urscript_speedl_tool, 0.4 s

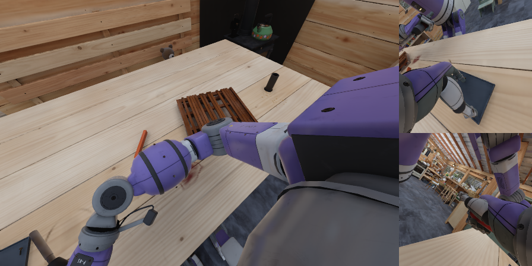R -203 395 -140, -13 81 -57, -16 -59 -79, 0, tips 67 94 80, 21 33 69, 5 34 69, -11 32 66. L -549 461 -104, -14 99 0, -99 -14 9, 51, tips 15 -1 125, 16 -91 126, 6 -44 74, -10 -40 66. Base. Head -38 55. Camera 487, 0 82 58, 100 0 0

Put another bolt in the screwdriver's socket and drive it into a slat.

speedl(in_tool([0.000, 0.000, 0.000, 0.00, 0.00, 0.00]), a=5) # right
rq_move(255) # right
set_thumb([0.000, 0.000, 0.000]) # right
set_index([0.000, 0.000, 0.000]) # right
set_middle([0.000, 0.000, 0.000]) # right
set_ring([0.000, 0.000, 0.000]) # right
speedl(in_tool([-0.002, -0.019, -0.037, 0.10, -0.01, 0.00]), a=5) # left
rq_move(168) # left
set_thumb([-0.002, -0.034, -0.041]) # left
set_index([0.000, 0.036, -0.046]) # left
set_middle([0.000, 0.000, 0.000]) # left
set_ring([0.000, 0.000, 0.000]) # left
set_base([0.000, 0.000, 0.000])
set_head([0.00, 0.00])
